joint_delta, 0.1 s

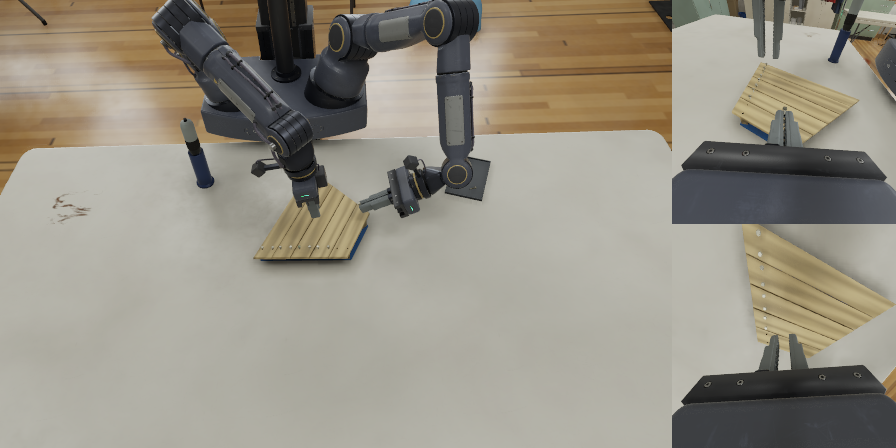R joints -24 60 12 68 -23 62 -51, 524 98 130, -1 14 -99, -100 -9 -1, 14. L joints 28 49 -2 89 46 72 37, 481 212 86, 7 -91 -40, -100 -8 0, 2. Torso joints 478. Base. Camera 1290 173 1011, -63 -2 -77, 1 100 -4

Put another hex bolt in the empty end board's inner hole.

L500570552460560520495498 B500500500
